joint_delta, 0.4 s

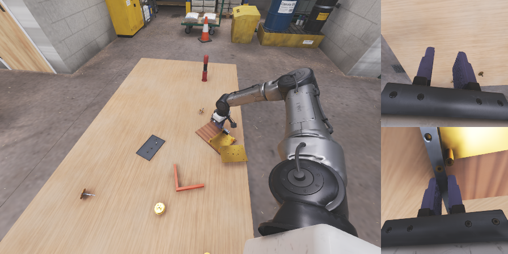R joints 54 92 -95 85 95 -49 15, 297 -683 44, 1 -1 -100, 40 92 0, 14. L joints 109 54 -109 119 98 -82 -115, 450 246 293, 0 0 -100, 3 -100 0, 32. Torso joints 342. Base. Head -64 50. Camera 194 -70 728, 28 -58 -77, -90 -44 0

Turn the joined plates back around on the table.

R485528492544493519566486 L500501500500500499499500
